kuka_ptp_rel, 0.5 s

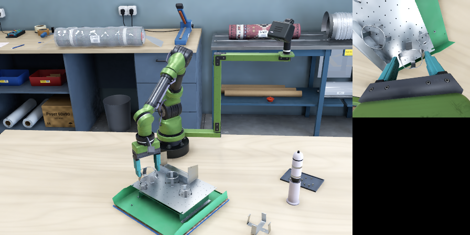R joints -43 24 -58 115 7 64 100, 360 -39 119, 0 0 -100, 57 -82 0, 69. Camera 1553 246 907, -90 -13 -42, -12 99 -4

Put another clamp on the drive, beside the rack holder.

PTP_REL {A1 -0.71, A2 -0.83, A3 -0.61, A4 -0.44, A5 -1.34, A6 1.10, A7 0.26}
GRIP(45.2)
